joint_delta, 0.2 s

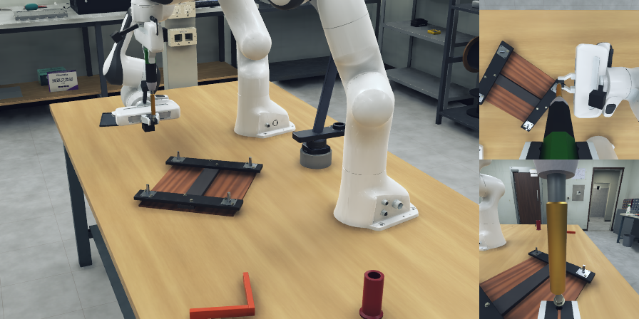R joints -18 24 17 140 85 82 18, 479 -160 159, -1 100 -5, 100 1 1, 3. L joints 29 20 26 90 -10 71 57, 478 -151 359, 2 0 -100, 0 -100 0, 30. Camera 908 1616 789, -34 -86 -39, -93 38 -1

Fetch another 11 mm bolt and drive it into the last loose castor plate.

R500500500500500500500497 L498499499510500490499471
